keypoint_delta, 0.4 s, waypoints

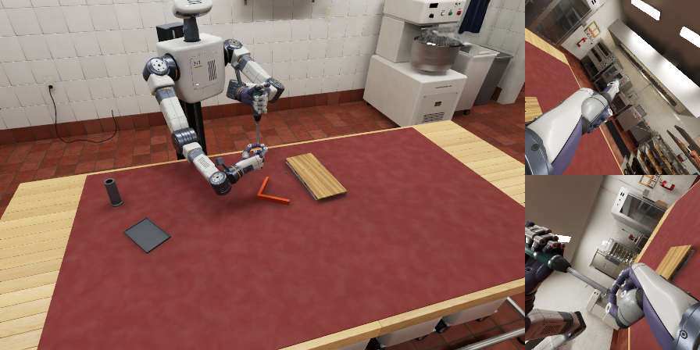R -19 649 1091, 22 -30 93, 96 -11 -26, 0, tips 18 41 106, 19 54 107, 7 45 63, -11 43 56, -22 41 51. L -30 448 1025, -13 -5 -99, -99 7 12, 0, tips 66 -95 79, 22 -44 77, 5 -42 76, -11 -39 75, -29 -45 76. Base. Camera 833, 0 59 81, 100 0 0

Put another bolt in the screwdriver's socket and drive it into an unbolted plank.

R500496500500500500500500500t500503499i501496497m500500500r500500500l500500500 L500499500500501501500501501t498499500i500500496m500499495r500499496l500500499 B500500500
